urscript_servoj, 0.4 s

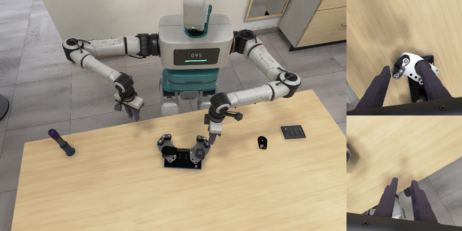R joints -49 100 52 137 -84 86 -95, 302 -309 147, 0 1 -100, -50 -86 -1, 28. L joints 94 23 -87 98 -85 94 -21, 437 57 173, 0 -1 -100, 99 -12 0, 58. Torso joints 320. Base. Camera 926 -127 1114, -54 1 -84, 4 100 -1
servoj([-0.8532, 1.7518, 0.8992, 2.3846, -1.4593, 1.5062, -1.6634]) # right
rq_move(200) # right
servoj([1.6466, 0.3994, -1.5173, 1.7122, -1.4887, 1.6344, -0.3714]) # left
rq_move(139) # left
set_torso([0.320])
set_base([0.000, 0.000, 0.0000])

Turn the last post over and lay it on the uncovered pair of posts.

servoj([1.6025, 0.6418, -1.5297, 1.8418, -1.5286, 1.6191, -0.5506]) # left
rq_move(152) # left
